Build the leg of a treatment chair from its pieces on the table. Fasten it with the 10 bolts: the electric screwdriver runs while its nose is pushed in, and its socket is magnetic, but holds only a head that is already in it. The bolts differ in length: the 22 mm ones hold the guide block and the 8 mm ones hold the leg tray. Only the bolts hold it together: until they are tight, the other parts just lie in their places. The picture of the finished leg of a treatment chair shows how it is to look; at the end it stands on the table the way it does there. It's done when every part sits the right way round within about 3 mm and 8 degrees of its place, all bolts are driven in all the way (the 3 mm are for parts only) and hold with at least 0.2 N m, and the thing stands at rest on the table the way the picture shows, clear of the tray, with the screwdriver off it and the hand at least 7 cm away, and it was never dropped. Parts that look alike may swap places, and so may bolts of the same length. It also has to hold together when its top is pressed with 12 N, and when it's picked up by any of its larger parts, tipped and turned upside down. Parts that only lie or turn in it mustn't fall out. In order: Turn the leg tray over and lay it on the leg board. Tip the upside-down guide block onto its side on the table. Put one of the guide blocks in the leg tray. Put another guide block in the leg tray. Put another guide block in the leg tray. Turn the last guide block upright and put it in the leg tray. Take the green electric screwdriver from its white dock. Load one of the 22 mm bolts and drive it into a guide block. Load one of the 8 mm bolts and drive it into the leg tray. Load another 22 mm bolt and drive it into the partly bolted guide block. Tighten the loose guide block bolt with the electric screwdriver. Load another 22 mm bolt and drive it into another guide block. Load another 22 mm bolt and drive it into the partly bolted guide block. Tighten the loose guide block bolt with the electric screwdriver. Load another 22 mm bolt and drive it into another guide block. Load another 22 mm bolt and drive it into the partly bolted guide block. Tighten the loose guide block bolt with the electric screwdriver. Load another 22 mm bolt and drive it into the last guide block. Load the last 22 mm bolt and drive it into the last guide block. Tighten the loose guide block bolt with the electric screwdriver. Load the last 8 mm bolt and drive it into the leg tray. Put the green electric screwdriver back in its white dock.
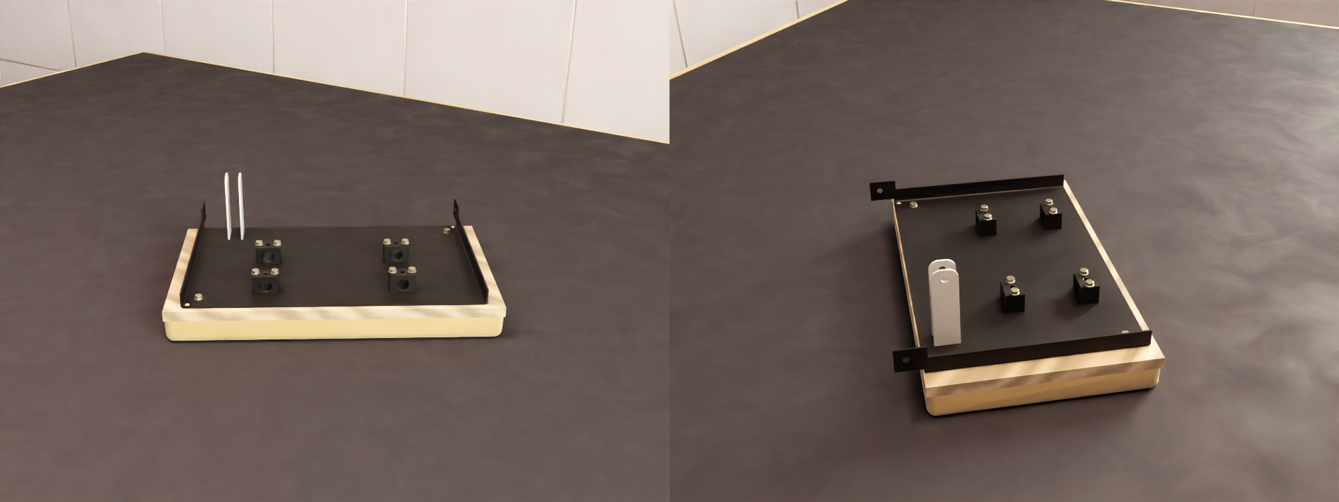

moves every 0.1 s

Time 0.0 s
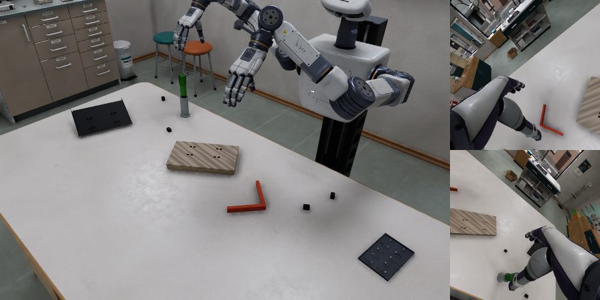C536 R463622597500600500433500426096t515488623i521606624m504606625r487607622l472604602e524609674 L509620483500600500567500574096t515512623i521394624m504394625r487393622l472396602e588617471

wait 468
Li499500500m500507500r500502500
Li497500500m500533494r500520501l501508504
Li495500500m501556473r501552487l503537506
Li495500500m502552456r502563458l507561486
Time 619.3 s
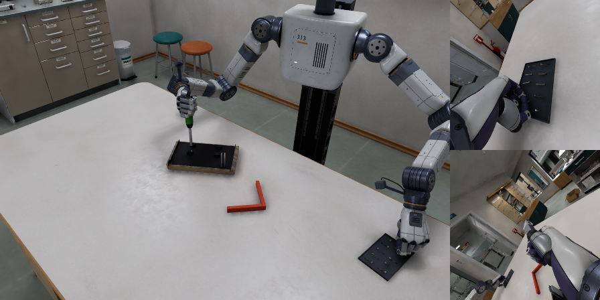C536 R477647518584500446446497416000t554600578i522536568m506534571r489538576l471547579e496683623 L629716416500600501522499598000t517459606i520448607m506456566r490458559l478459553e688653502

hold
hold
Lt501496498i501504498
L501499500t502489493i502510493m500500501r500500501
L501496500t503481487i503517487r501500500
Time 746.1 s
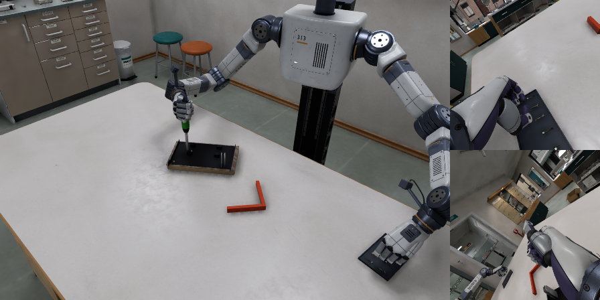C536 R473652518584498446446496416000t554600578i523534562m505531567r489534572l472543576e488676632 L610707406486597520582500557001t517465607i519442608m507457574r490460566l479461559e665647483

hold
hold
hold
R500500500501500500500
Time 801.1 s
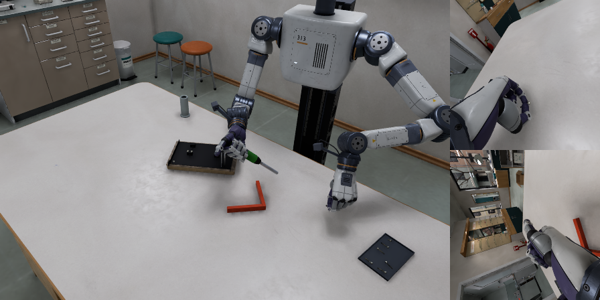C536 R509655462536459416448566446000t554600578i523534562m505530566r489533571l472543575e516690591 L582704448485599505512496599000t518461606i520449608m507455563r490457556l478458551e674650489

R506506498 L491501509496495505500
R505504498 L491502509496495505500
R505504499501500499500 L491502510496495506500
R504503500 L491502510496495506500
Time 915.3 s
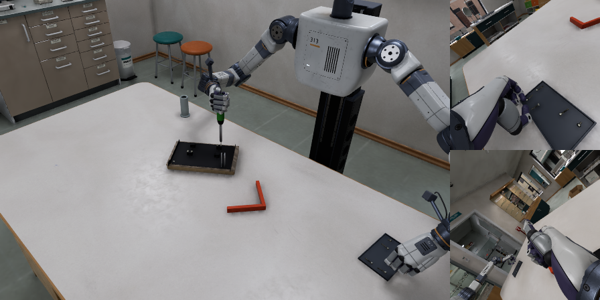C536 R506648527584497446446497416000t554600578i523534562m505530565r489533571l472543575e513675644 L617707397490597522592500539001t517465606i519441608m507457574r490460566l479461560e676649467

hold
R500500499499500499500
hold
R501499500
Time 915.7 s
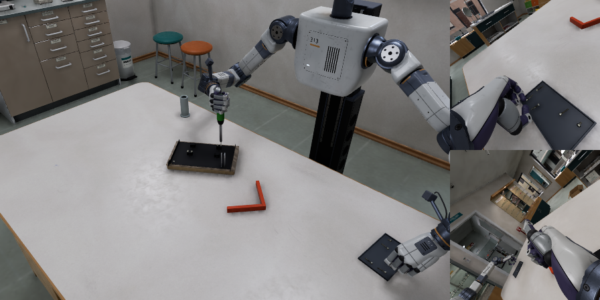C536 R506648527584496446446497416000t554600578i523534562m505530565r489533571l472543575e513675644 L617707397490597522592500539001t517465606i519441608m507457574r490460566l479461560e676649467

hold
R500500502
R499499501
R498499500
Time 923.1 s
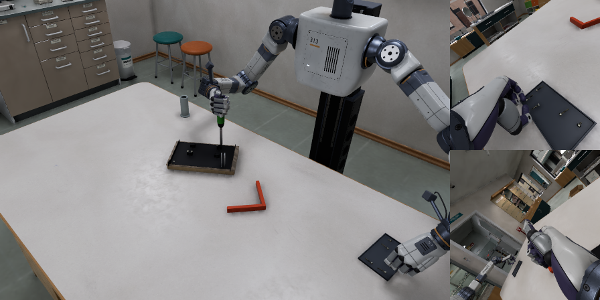C536 R506652527584495446446496416000t554600578i523534562m505530565r489533571l472543575e522683639 L617707397490597522592500539001t517465606i519441608m507457574r490460566l479461560e676649467

hold
hold
hold
hold
hold
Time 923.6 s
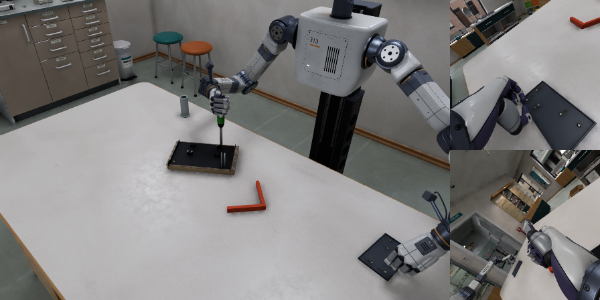C536 R506652527584495446446496416000t554600578i523534562m505530565r489533571l472543575e522683639 L617707397490597522592500539001t517465606i519441608m507457574r490460566l479461560e676649467

hold
R500500499
hold
R500500498
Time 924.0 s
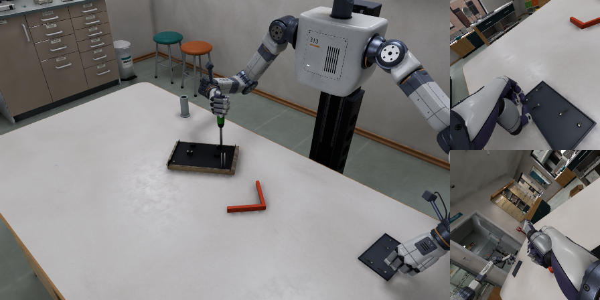C536 R506652527584495446446496416000t554600578i523534562m505530565r489533571l472542575e522683639 L617707397490597522592500539001t517465606i519441608m507457574r490460566l479461560e676649467

hold
hold
R501500501
hold
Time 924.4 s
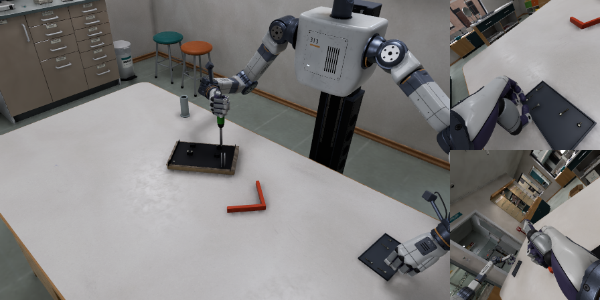C536 R506652527584496446446497416000t554600578i523534562m505530565r489533571l472542575e521683639 L617707397490597522592500539001t517465606i519441608m507457574r490460566l479461560e676649467

R500500502
R498500501
R498500500
R499500499
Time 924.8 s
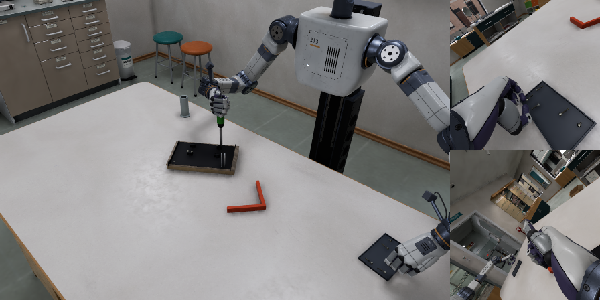C536 R506652527584496446446496416000t554600578i523534562m505530565r489533571l472543575e521683639 L617707397490597522592500539001t517465606i519441608m507457574r490460566l479461560e676649467

R500499498
R501500498
hold
R501499500
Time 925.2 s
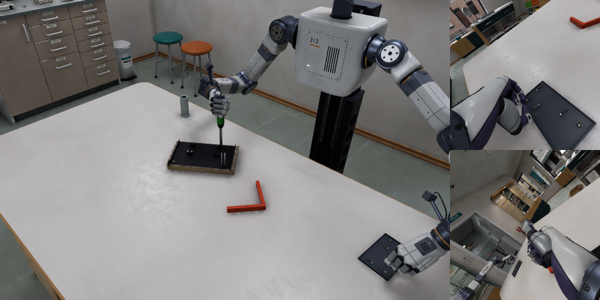C536 R506652526584496446446497416000t554600578i523534562m505530565r489533571l472543575e521683638 L617707397490597522592500539001t517465606i519441608m507457574r490460566l479461560e676649467

R501499501
hold
R500500501
hold
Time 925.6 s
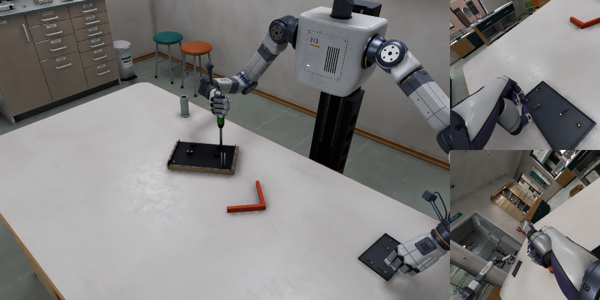C536 R506652527584496446446496416000t554600578i523534562m505530565r489533571l472543575e522683638 L617707397490597522592500539001t517465606i519441608m507457574r490460566l479461560e676649467

hold
hold
hold
hold
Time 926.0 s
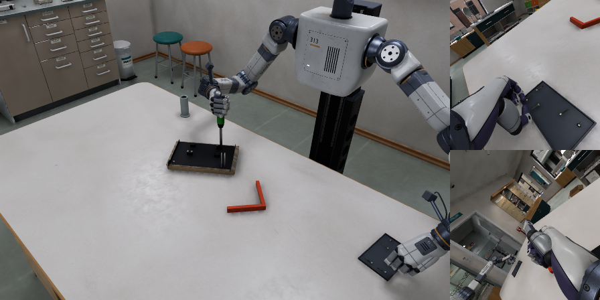C536 R506652527584496446446496416000t554600578i523534562m505530565r489533571l472543575e522683639 L617707397490597522592500539001t517465606i519441608m507457574r490460566l479461560e676649467

Re506505493
hold
hold
hold
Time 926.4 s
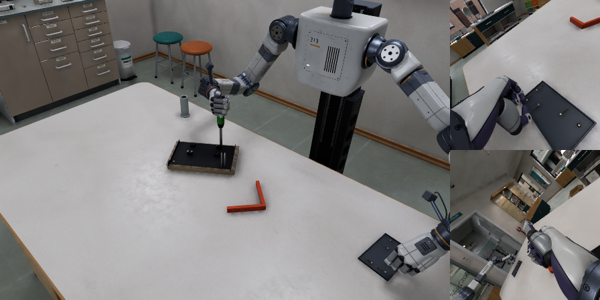C536 R506652527584496446446496416000t554600578i523534562m505530565r489533571l472543575e523684637 L617707397490597522592500539001t517465606i519441608m507457574r490460566l479461560e676649467

hold
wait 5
R500502500499500500500
R500503500499500499500
R500505500
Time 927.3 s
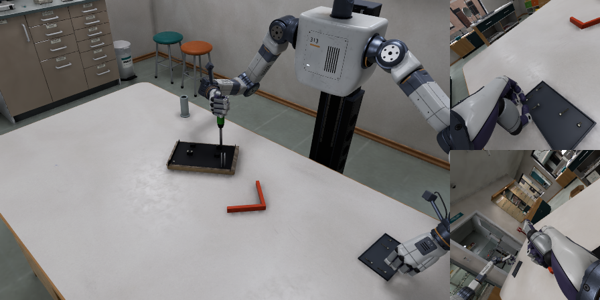C536 R506652527584495446446496416000t554600578i523534562m505530565r489533571l472542575e524684636 L617707397490597522592500539001t517465606i519441608m507457574r490460566l479461560e676649467

R499506500
R499507500
R500507500
R500506500499500498500
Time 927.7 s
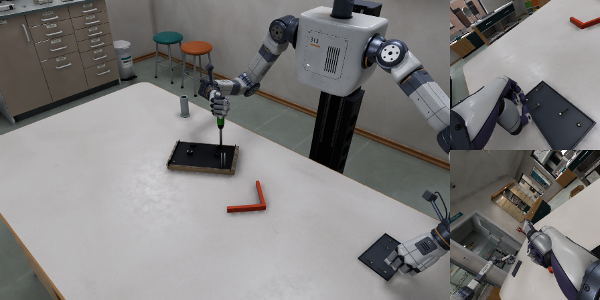C536 R506653527584496446446495416000t554600578i523534562m505530565r489533571l472543575e524685637 L617707397490597522592500539001t517465606i519441608m507457574r490460566l479461560e676649467

hold
R499505499
R499505499500500498500
hold
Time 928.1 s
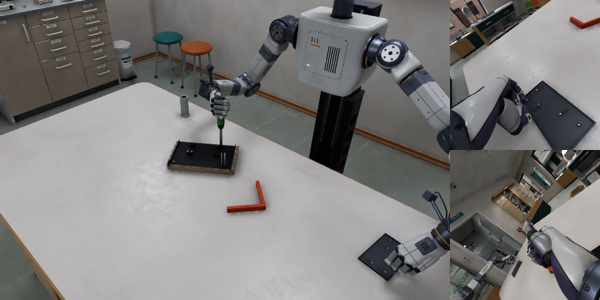C536 R506653527584496446446495416000t554600578i523534562m506530565r489533571l472542575e524685636 L617707397490597522592500539001t517465606i519441608m507457574r490460566l479461560e676649467

hold
R499504500
hold
hold
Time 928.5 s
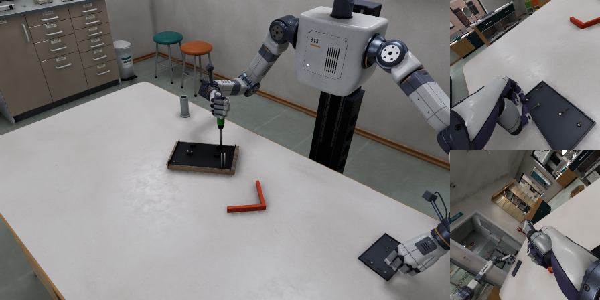C536 R506653527584496446446495416000t554600578i523534562m505530565r489533571l472542575e524685636 L617707397490597522592500539001t517465606i519441608m507457574r490460566l479461560e676649467

hold
hold
hold
hold
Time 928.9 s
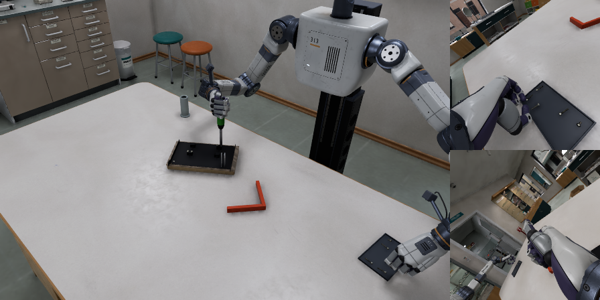C536 R506653527584495446446495416000t554600578i523534562m505530565r489533571l472542575e524685636 L617707397490597522592500539001t517465606i519441608m507457574r490460566l479461560e676649467

hold
hold
hold
hold
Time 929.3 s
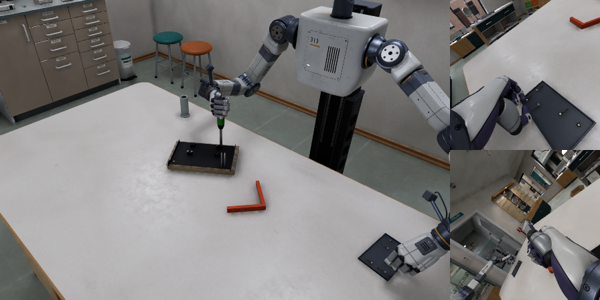C536 R506653527584495446446495416000t554600578i523534562m505530565r489533571l472542575e524685636 L617707397490597522592500539001t517465606i519441608m507457574r490460566l479461560e676649467

hold
hold
hold
hold
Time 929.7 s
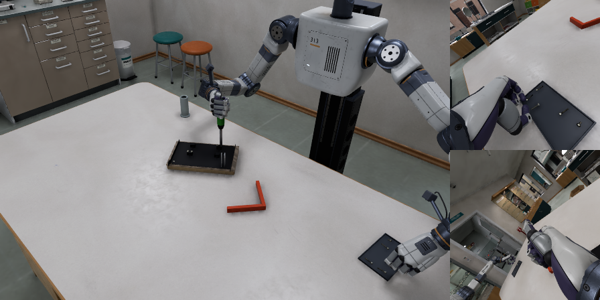C536 R506653527584495446446495416000t554600578i523534562m505530565r489533571l472542575e524685636 L617707397490597522592500539001t517465606i519441608m507457574r490460566l479461560e676649467

hold
hold
hold
hold
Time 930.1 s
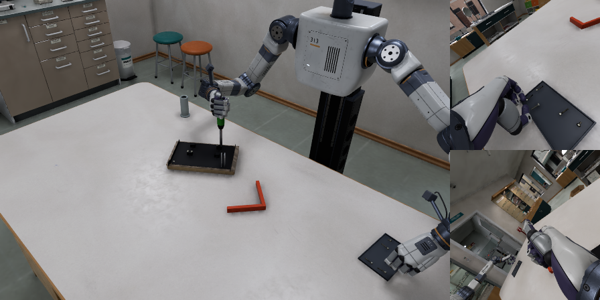C536 R506653527584495446446495416000t554600578i523534562m505530565r489533571l472542575e524685636 L617707397490597522592500539001t517465606i519441608m507457574r490460566l479461560e676649467

hold
hold
Ri499502501m500502501r500502500
R500505499
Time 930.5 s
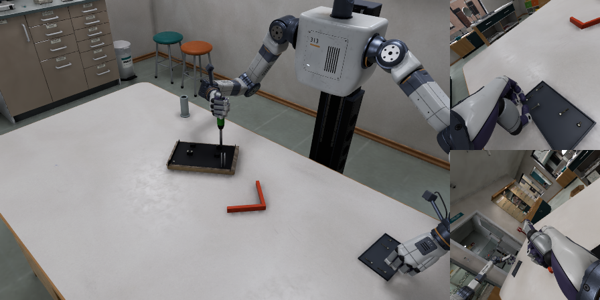C536 R506653527584495446446495416000t554600578i523535562m505530566r489533571l472542575e525685636 L617707397490597522592500539001t517465606i519441608m507457574r490460566l479461560e676649467

R500506499i499501499m500503495r500501497
R499506500m500502493
R499506500500500498500
R499506500
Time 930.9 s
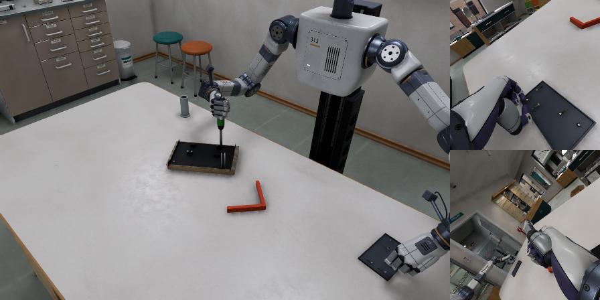C536 R506654527584495446446495416000t554600578i523535562m505530565r489533571l472543575e525685636 L617707397490597522592500539001t517465606i519441608m507457574r490460566l479461560e676649467

hold
hold
R499506500
hold
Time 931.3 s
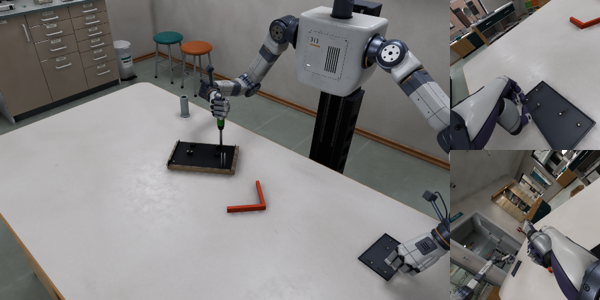C536 R506654527584495446446495416000t554600578i523534562m506530565r489533571l472542575e525685636 L617707397490597522592500539001t517465606i519441608m507457574r490460566l479461560e676649467

hold
hold
R499506499
hold
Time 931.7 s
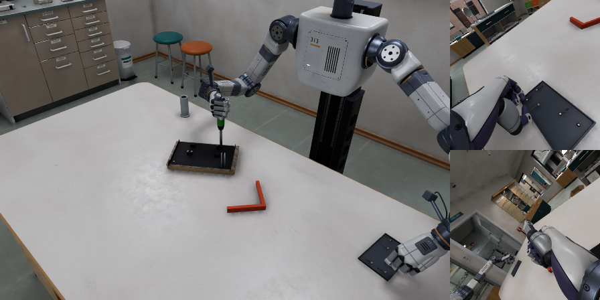C536 R506655527584496446446495416000t554600578i523534562m506530565r489533571l472542575e525685636 L617707397490597522592500539001t517465606i519441608m507457574r490460566l479461560e676649467

hold
hold
hold
hold
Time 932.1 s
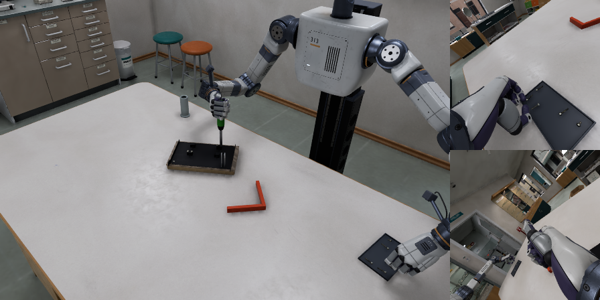C536 R506655527584496446446495416000t554600578i523534562m506530565r489533571l472542575e525685636 L617707397490597522592501539001t517465606i519441608m507457574r490460566l479461560e676649467

hold
Rr500501497l500500499
hold
hold
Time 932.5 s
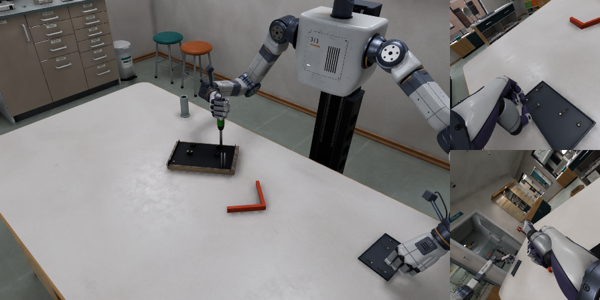C536 R506655527584496446446495416000t554600578i523534561m506530565r489533571l472542575e525685636 L617707397490597522592500539001t517465606i519441608m507457574r490460566l479461560e676649467

hold
hold
hold
hold
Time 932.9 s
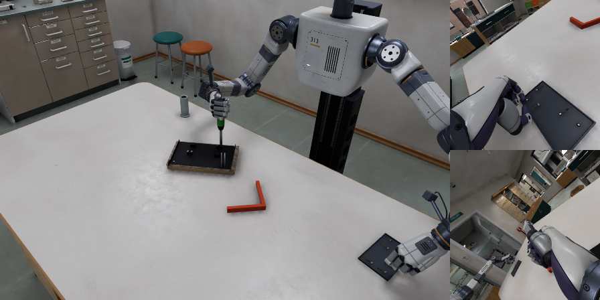C536 R506655527584496446446495416000t554600578i523534561m506530565r489533571l472542575e525685636 L617706397490597522592501539001t517465606i519441608m507457574r490460566l479461560e676649467

hold
hold
hold
hold
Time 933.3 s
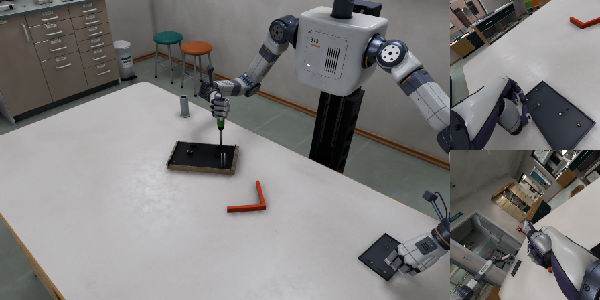C536 R506655527584496446446495416000t554600578i523534561m506530565r489533571l472542575e525685636 L617706397490597522592501539001t517465606i519441608m507457574r490460566l479461560e676649467

hold
hold
hold
hold
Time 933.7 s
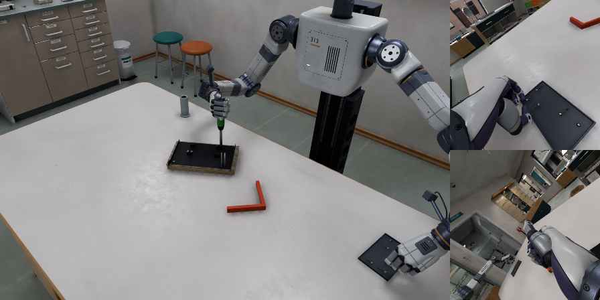C536 R506655527584496446446495416000t554600578i523534561m506530565r489533571l472542575e525685636 L617706397490597522592500539001t517465606i519441608m507457574r490460566l479461560e676649467

hold
hold
hold
hold
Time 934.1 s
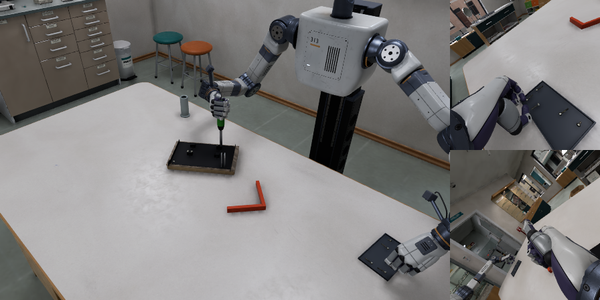C536 R506655527584496446446495416000t554600578i523534561m506530565r489533571l472542575e525685636 L617706397490597522592501539001t517465606i519441608m507457574r490460566l479461560e676649467

R499500499500500499500
R499495500501500499500
R499493500
R499493500500500499500
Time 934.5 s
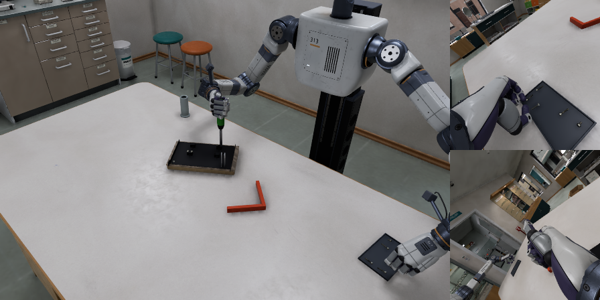C536 R506654527584496446446496416000t554600578i523534561m505530565r489533571l472542575e524684637 L617707397490597522592500539001t517465606i519441608m507457574r490460566l479461560e676649467

R500491500
R500491500
R498494500
R495495501
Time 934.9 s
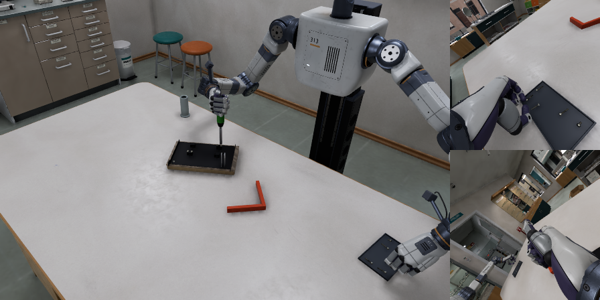C536 R505651527584495446446496416000t554600578i523534561m505530565r489533571l472542575e523684636 L617706397490597522592500539001t517465606i519441608m507457574r490460566l479461560e676649467

R493497502
R492498502
R493501501
R495502501
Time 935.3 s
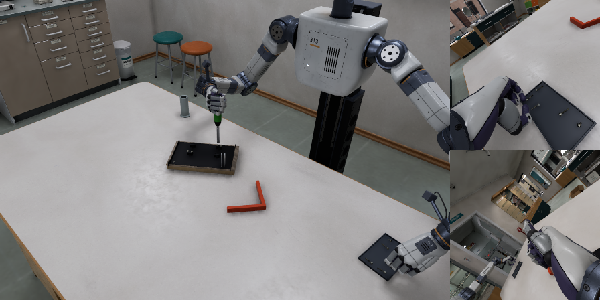C536 R503650527584495446446496416000t554600578i523534561m505530565r489533571l472542575e521683636 L617706397490597522592500539001t517465606i519441608m507457574r490460566l479461560e676649467

hold
hold
hold
hold
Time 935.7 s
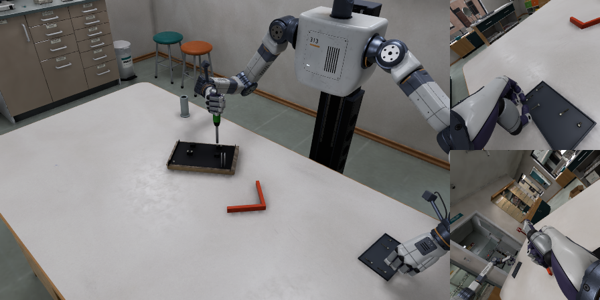C536 R502650528584495446446496416000t554600578i523534561m505530565r489533571l472542575e521683636 L617707397490597522592500539001t517465606i519441608m507457574r490460566l479461560e676649467

hold
hold
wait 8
R500500500i499502501m500502501r500502500
R500504500
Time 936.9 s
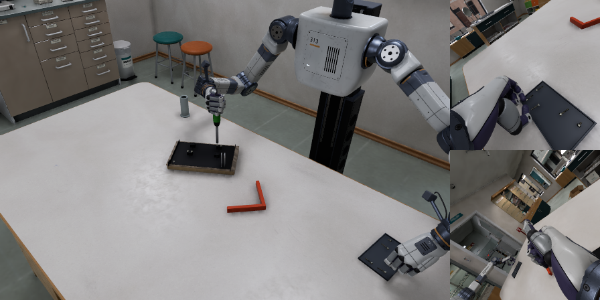C536 R502650528584495446446496416000t554600578i523534562m505530565r489533571l472542575e521683636 L617707397490597522592500539001t517465606i519441608m507457574r490460566l479461560e676649467

R500506500i499501500m500503494r500501496
R500506500500500500500m500502493
R500504499
hold
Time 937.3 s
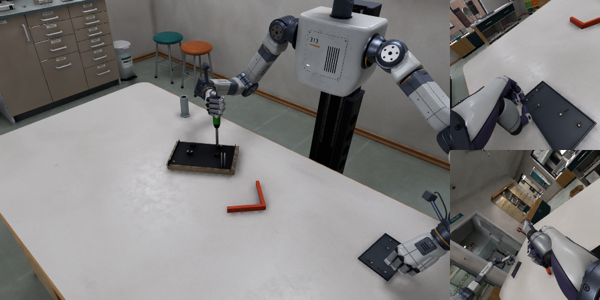C536 R502652527584495446446496416000t554600578i523534562m505530565r489533571l472542575e522684636 L617707397490597522592500539001t517465606i519441608m507457574r490460566l479461560e676649467

R501501499
R501501500
R501501501
R500501502
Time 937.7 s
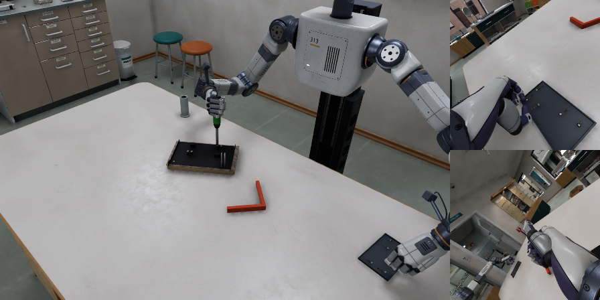C536 R502653527584496446446496416000t554600578i523534562m505530565r489533571l472542575e522684636 L617707397490597522592500539001t517465606i519441608m507457574r490460566l479461560e676649467

R499501502
R498501501
R498501499
R498501498
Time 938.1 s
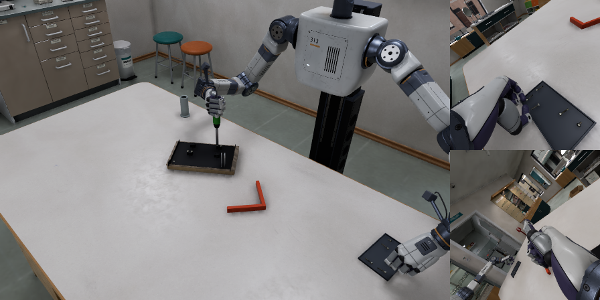C536 R502653528584496446446496416000t554600578i523534562m505530565r489533571l472542575e522684636 L617707397490597522592500539001t517465606i519441608m507457574r490460566l479461560e676649467

R499501498
R500501499
hold
R501501500
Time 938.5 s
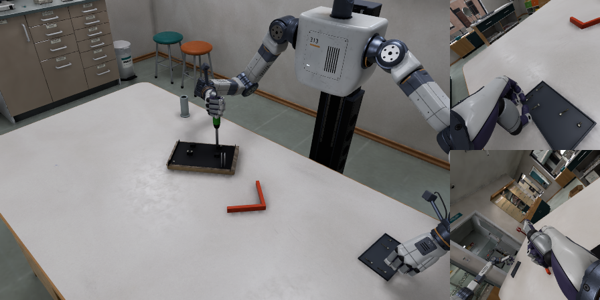C536 R502653527584495446446496416000t554600578i523534562m505530565r489533571l472542575e522684636 L617707397490597522592500539001t517465606i519441608m507457574r490460566l479461560e676649467

R501503500499500499500
R500504500
R499505500
R499505500
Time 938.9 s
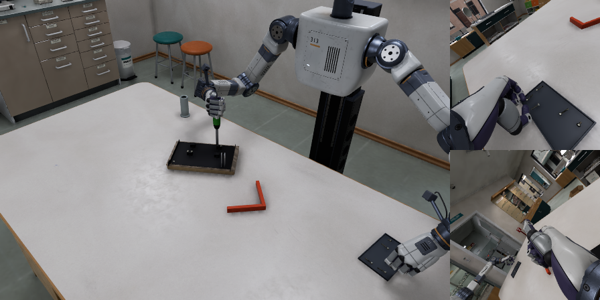C536 R502654527584495446446496416000t554600578i523534562m505530565r489532571l472542575e523684635 L617707397490597522592500539001t517465606i519441608m507457574r490460566l479461560e676649467

R500506500
hold
hold
R499503499
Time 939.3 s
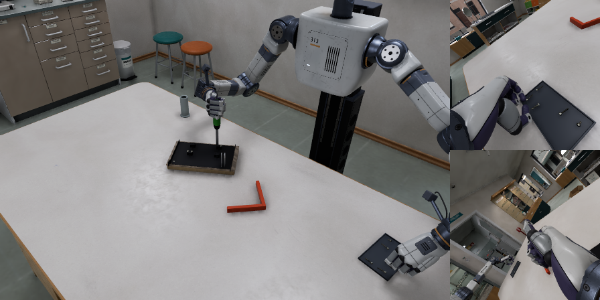C536 R502654528584496446446495416000t554600578i523534562m505529565r489532571l472542575e523684636 L617707397490597522592500539001t517465606i519441608m507457574r490460566l479461560e676649467

hold
hold
R500503500
R500503501
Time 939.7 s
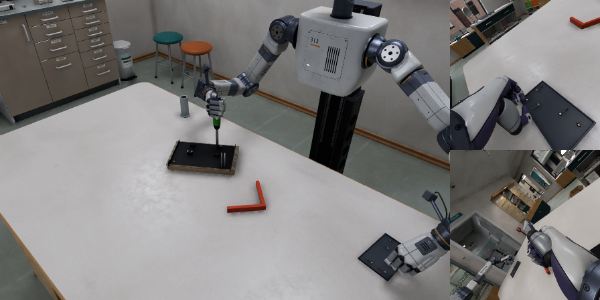C536 R502654528584496446446496416000t554600578i523534562m505529565r489532571l472542575e523684636 L617707397490597522592500539001t517465606i519441608m507457574r490460566l479461560e676649467

R499503501
R498503500
hold
R499503499
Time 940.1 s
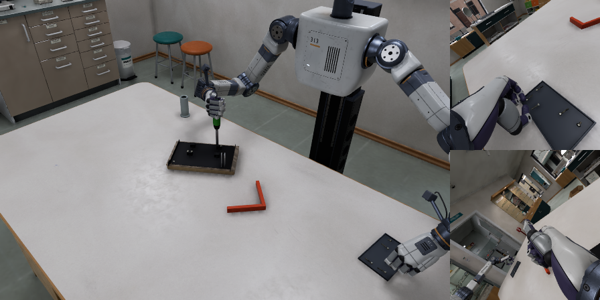C536 R502654528584496446446496416000t554600578i523534562m505529565r489532571l472542575e523684636 L617707397490597522592500539001t517465606i519441608m507457574r490460566l479461560e676649467

hold
hold
hold
hold
